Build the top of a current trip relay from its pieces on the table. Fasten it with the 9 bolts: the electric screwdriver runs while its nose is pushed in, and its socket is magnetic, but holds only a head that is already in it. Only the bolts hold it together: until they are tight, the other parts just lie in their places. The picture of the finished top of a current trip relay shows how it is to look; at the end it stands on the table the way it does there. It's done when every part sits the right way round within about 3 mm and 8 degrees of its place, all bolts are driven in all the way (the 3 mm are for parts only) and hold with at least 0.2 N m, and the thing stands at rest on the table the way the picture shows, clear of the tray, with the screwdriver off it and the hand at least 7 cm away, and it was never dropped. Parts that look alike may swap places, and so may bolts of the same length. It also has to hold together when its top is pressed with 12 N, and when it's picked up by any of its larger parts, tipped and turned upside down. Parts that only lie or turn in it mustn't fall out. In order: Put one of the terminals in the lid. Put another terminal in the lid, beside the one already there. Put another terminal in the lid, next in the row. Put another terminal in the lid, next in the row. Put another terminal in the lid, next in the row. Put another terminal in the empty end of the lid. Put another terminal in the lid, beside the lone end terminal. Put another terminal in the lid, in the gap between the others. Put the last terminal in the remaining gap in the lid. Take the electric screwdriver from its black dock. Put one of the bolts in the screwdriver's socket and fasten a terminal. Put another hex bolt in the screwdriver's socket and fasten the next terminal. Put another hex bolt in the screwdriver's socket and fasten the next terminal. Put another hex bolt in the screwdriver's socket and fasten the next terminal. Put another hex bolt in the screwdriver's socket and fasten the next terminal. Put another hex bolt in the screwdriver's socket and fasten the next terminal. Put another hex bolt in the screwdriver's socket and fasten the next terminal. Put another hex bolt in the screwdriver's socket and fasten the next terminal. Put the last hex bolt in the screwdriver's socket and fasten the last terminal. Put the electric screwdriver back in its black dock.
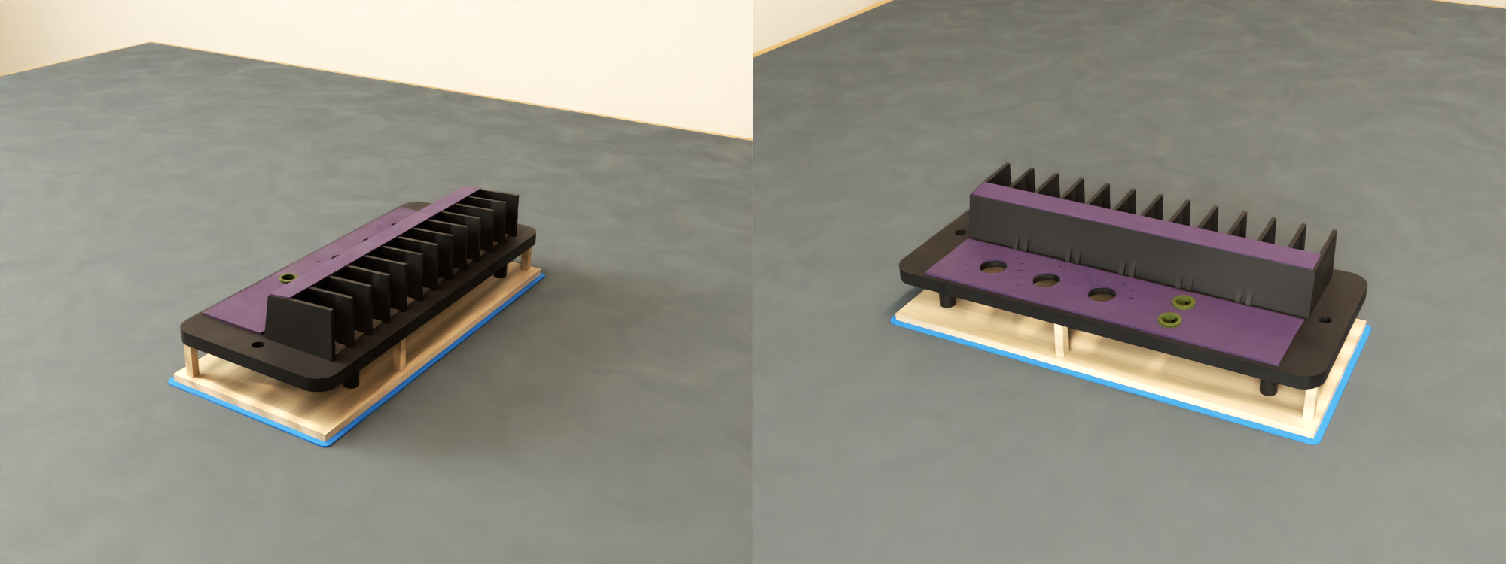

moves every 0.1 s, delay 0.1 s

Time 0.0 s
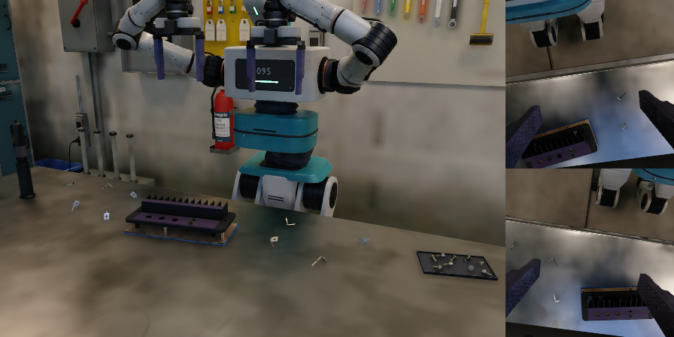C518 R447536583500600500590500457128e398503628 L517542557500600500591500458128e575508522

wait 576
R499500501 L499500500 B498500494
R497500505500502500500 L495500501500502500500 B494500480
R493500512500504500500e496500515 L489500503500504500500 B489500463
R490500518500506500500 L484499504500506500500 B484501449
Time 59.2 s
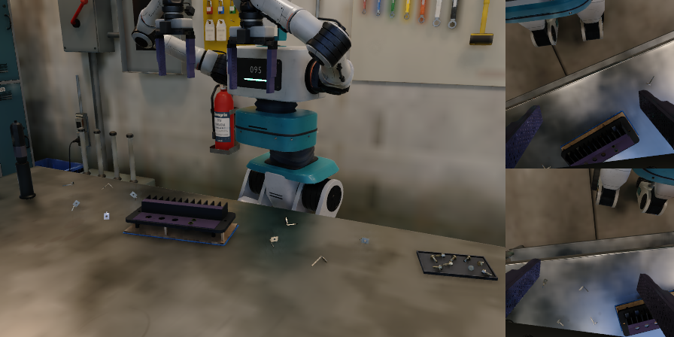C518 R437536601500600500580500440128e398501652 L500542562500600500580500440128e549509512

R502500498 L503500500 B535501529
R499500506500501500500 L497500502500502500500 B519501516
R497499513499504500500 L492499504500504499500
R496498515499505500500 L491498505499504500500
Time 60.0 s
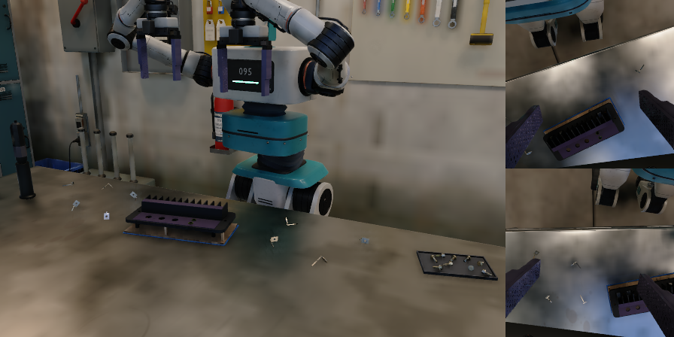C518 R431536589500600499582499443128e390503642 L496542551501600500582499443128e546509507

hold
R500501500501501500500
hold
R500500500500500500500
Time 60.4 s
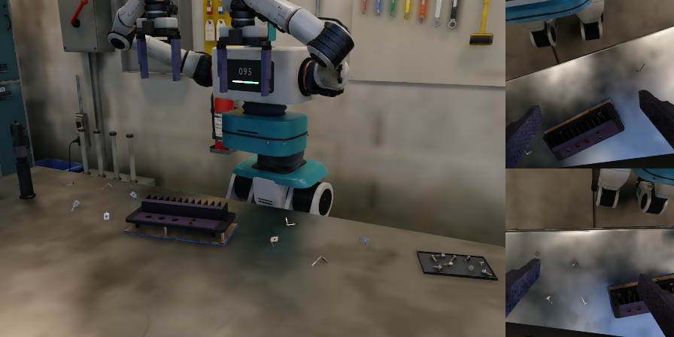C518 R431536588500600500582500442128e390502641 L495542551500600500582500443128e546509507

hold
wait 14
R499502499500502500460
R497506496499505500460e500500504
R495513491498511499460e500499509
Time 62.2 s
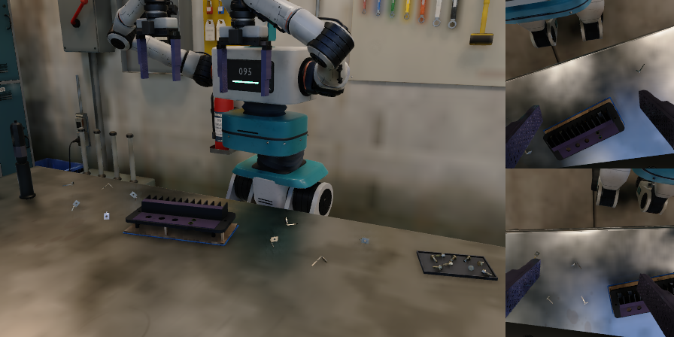C518 R431536588500600500580500440128e390503642 L496542551500600500582500443128e546509507

R492520486497518499500e500498513
R489526482496524498460e499500514
R487530480495528498460
R486533478494529497471
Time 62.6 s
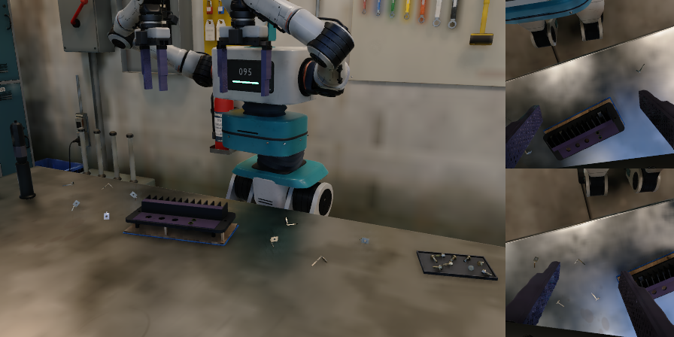C518 R427546581502600495558495419058e390503647 L496541551500600500582500443128e546509507

R486534477494530496500
R486534477495530496500
R486533477495530496500
R486533476495530495500
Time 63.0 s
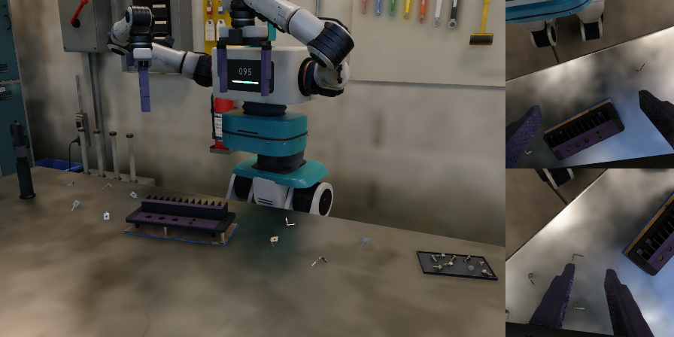C518 R420562571503599487515486402040e387510647 L495542551500600500582500443128e546509507

R486533477495529494500
R485534477494529493500
R485534476494529493500
R485533475495529492500
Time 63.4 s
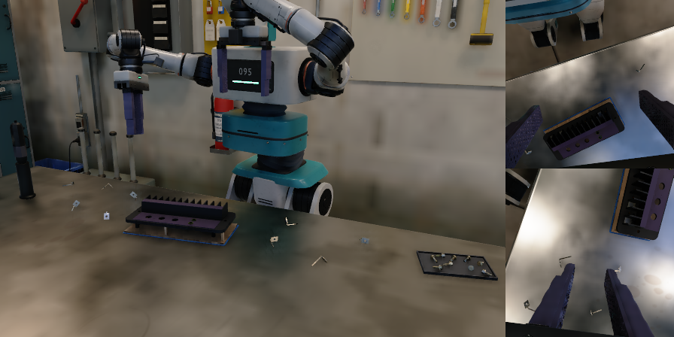C518 R414577561505597478469480407040e385517646 L496542551500600500582500443128e546509507

R486532476496529491500
R486532477496529491500
R486532478495529491500e498512495
R486532478495528490500
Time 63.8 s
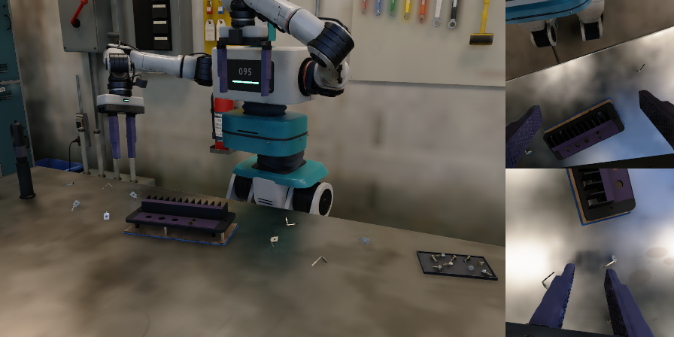C518 R408592550506595470429483432040e384523643 L495542551500600500582500443128e546508506

R486532477496528489500
R486532477496527489500
R487531480496524490500
R490528484497518492500
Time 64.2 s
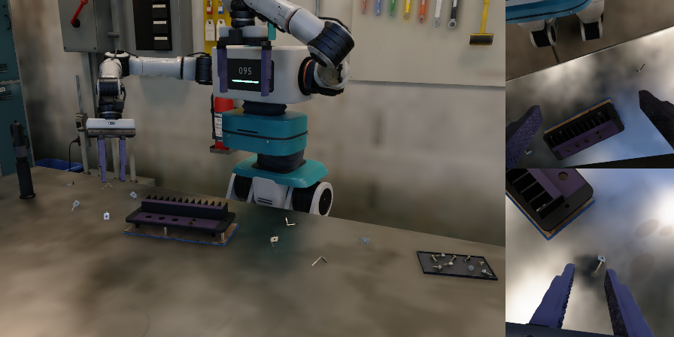C518 R402606541507592462405494468040e384530639 L495542551500600500582500443128e546508506

R493525490498512495500
R496519494498506498500e501506495
R499512497 Le500501500
R499506499e500501499
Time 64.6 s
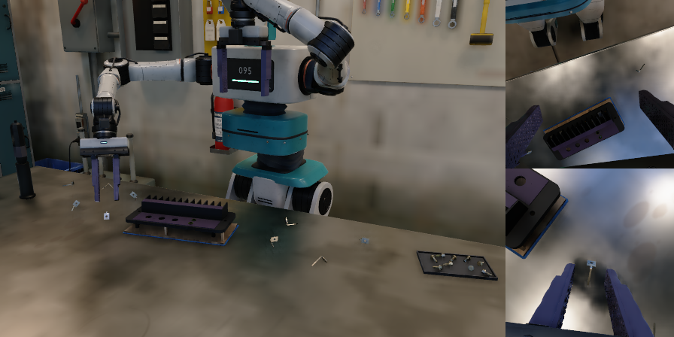C518 R399616536508591458401500483040e384535636 L495541551500600500582499443128e546508506

R500502500500500500500
hold
hold
hold
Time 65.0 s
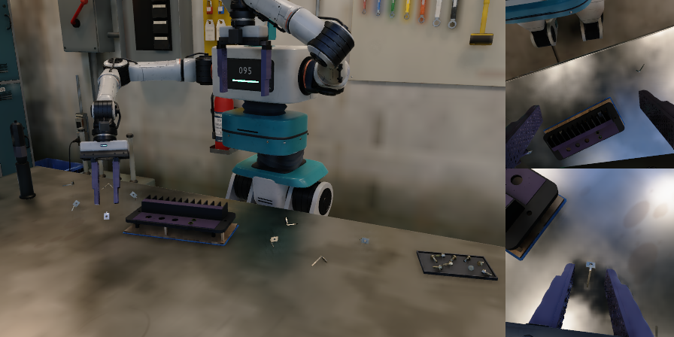C518 R399617536507590458401500483040e384534636 L496542551500600500582500443128e546508506

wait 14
R500501500500500500473
R499502501
R499503502500501500500
R499506503
R499509503
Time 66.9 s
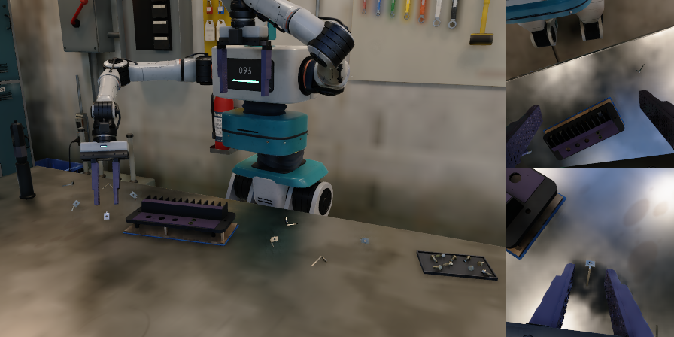C518 R399618537507590458401500484021e384535637 L495542551500600500582500443128e546508506

R499509502
R500508500
R500507499
R500506498
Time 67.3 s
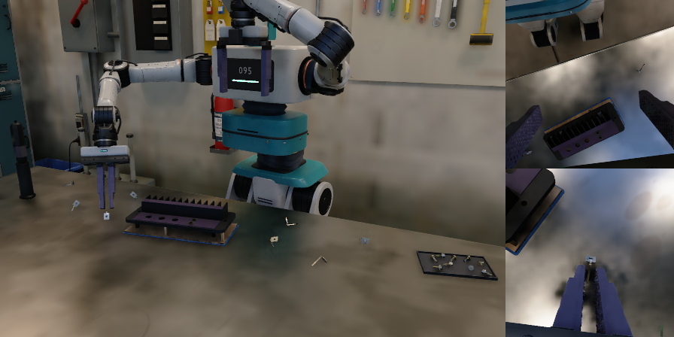C518 R398622538507590458401500484013e384536636 L496542551500600500582500443128e546508506

R501504498
R501503499
hold
hold
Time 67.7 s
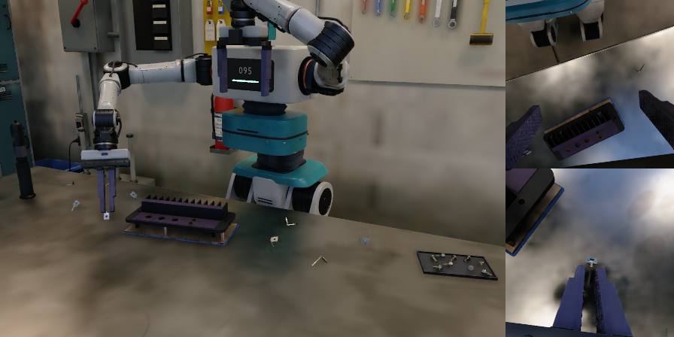C518 R399624537507590458401500484013e384537635 L496542551500600500582500443128e546508506

R500499499500500500487
hold
R500500500
hold
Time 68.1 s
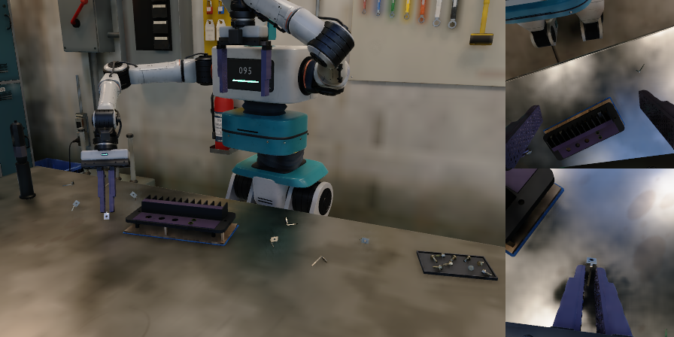C518 R399624537507590458401500484001e384537635 L496542551500600500582500443128e546508506

hold
hold
hold
hold
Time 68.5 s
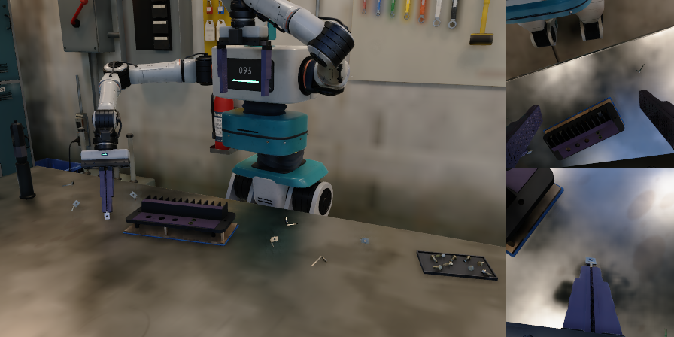C518 R399624537507590458401500484001e384537635 L496542551500600500582500443128e546508506

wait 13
R500500500 L499501500500499500460
R500497500 L498504500500496501460e506496501
R500492500 L496508499500491502460e514490502
R504483500500497500500 L493513498500482504500e519486503
R510478500501492500500 L490518498500475505500e521484505
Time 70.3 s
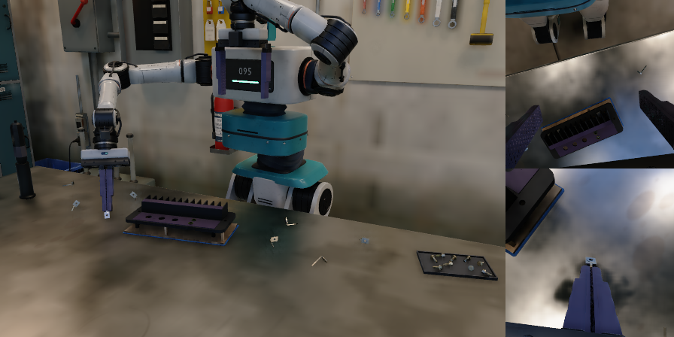C518 R399621537507590458401500483001e384536636 L494544550498600499588501453122e551505507

R520475500502484500500 L487522498500472506460e518488504
R529474501503477499500 L485523498501469508460
R534475502502472498500 L485524497502468508460
R538479504502469498500 L486525497503468508478
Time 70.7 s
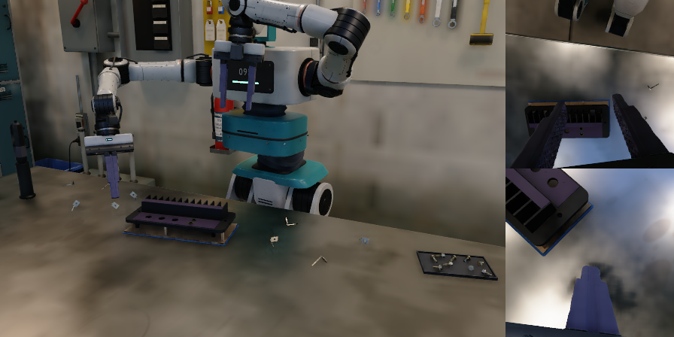C518 R409610537519592464410502457000e385533634 L488554549489599497599511497040e556502508

R488507499500510501500 L504492501499510498500
hold
hold
hold
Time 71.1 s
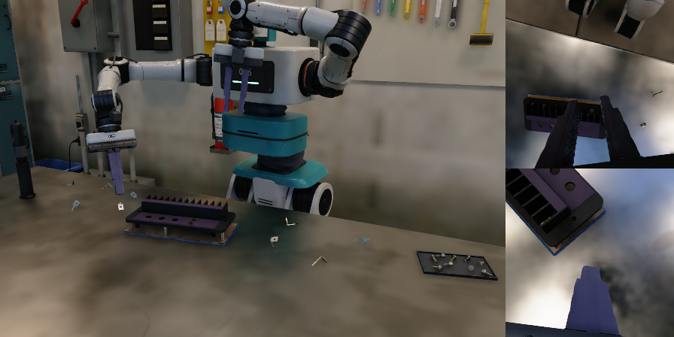C518 R408610538518592464409502459000e384533634 L488554550490599497599510494028e555502508

R500501499500500500500
hold
hold
hold
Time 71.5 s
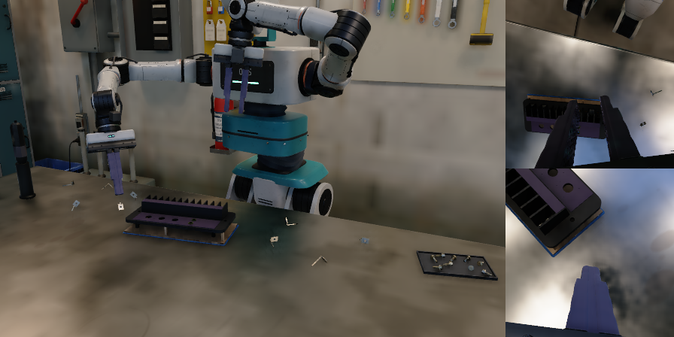C518 R408610537518592464409502459000e384533634 L488554549490599497599510494028e555502508

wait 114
R500500500500500500540
R499501502
R498502505499501500500
R497505510499502500500
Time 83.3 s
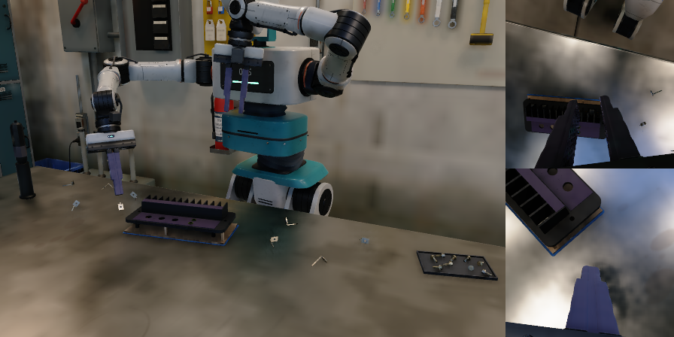C518 R408611538518591463409501459000e384533636 L488554549490599497599510494028e555502508

R495507515499502500500
R494508518499502500500
R494509521499503500500
R494508521499503500500
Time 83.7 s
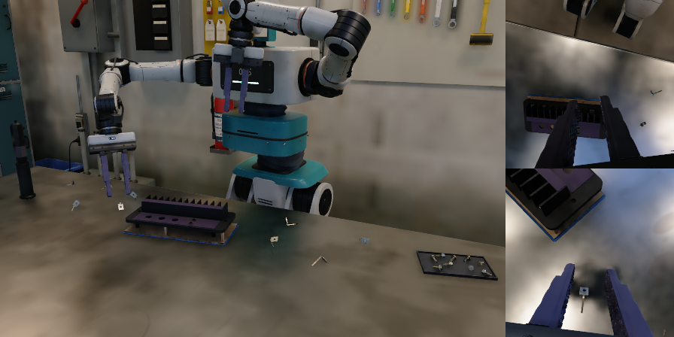C518 R405614546516591461407500463040e383535644 L488554549490599497599510494028e555502508

R494507519499503500500
R496506514
R497504509500501500500
R497502504
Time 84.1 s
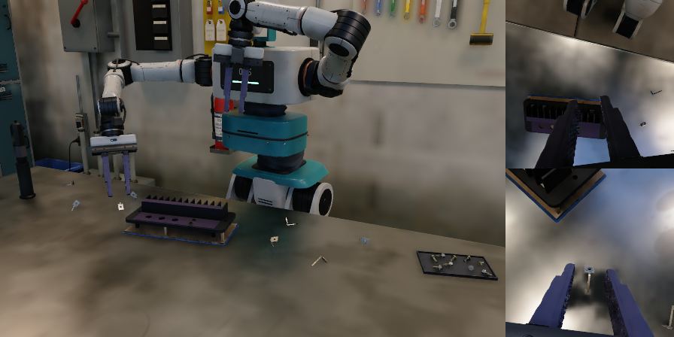C518 R403617553515590460406500466040e383536652 L488554549490599497599510494028e555502508

R498501501
hold
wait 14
R500501501500500500473
R500502502500499500500
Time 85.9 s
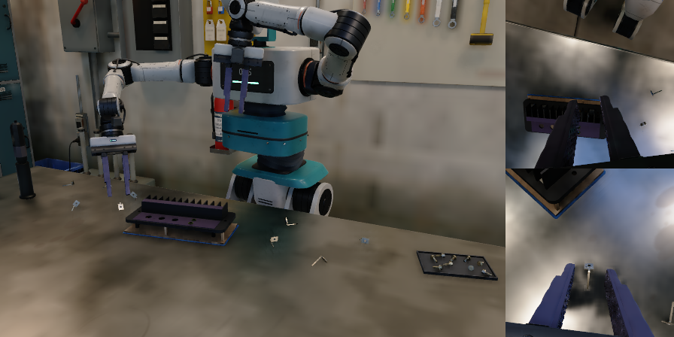C518 R403617553515590460406500466040e383536652 L488554549490599497599510494028e555502508

R499505502500497500500
R498508503500496500500
R499509504500496500500
R499509503500496500500
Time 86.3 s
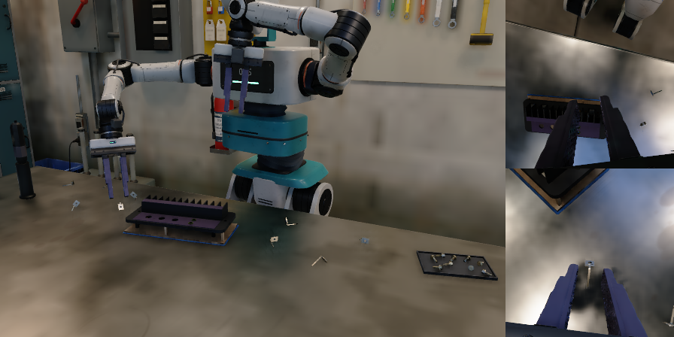C518 R402620554516590461408500461013e383537652 L488554549490599497599510494028e555502508

R499508501
R500507499500499500500
R501506498
R501504498
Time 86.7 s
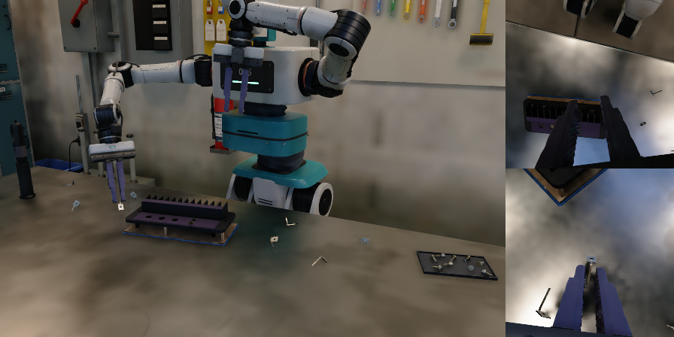C518 R402623554518590461409500458013e383538651 L488554549490599497599510494028e555502508

R500502499
hold
hold
R500500500500500500487
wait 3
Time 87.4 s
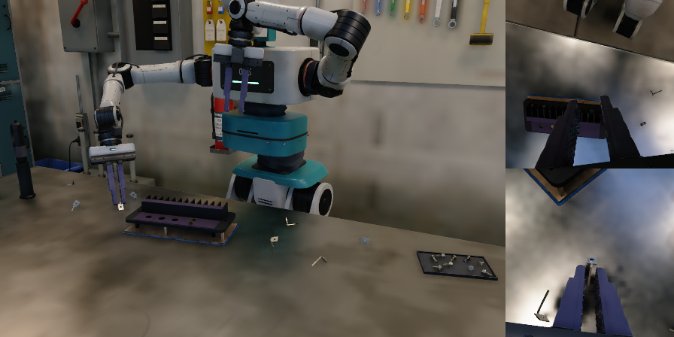C518 R402624554518590461409500458013e383539651 L488554549490599497599510494028e555502508

hold
hold
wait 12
L500501500500499500500
R500497500 L498504500500496501500
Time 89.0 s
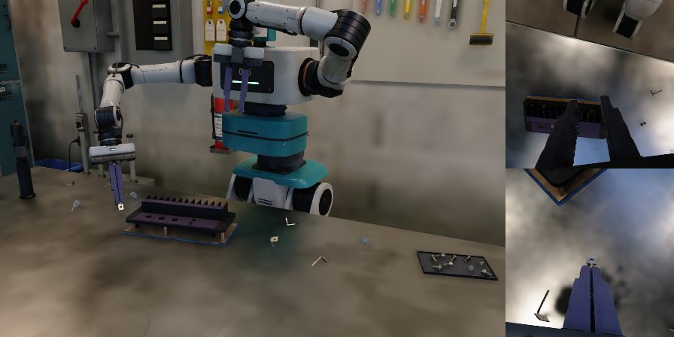C518 R402624554518590461409500458001e383539651 L488554549490599497599510494028e555502508

R501493500500499500500e500494500 L494509500501492503500
R505488499499497500500 L489517498502485506500
R511485498499493500500 L484524496503478508500
R521485496498486500500 L481530495504474510500
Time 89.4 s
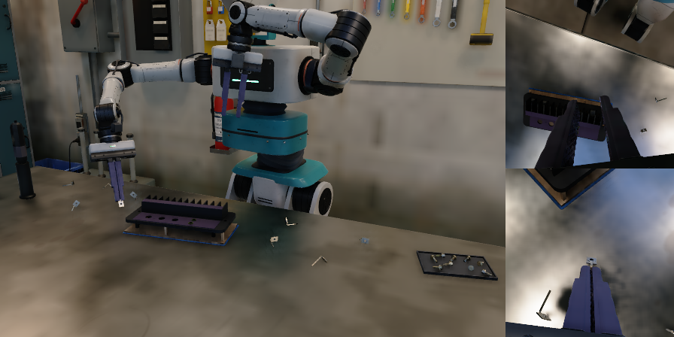C518 R404620554519590461411500455001e383536651 L485560549484599497598516512028e556504507

R531484493496480500500 L480531496504472511500e504511498
R540486491494474500500e500500487 L480531496506471511500
R547486489492470500500 L479530496507471512500
R548487488491470499500 L479532495508471512500
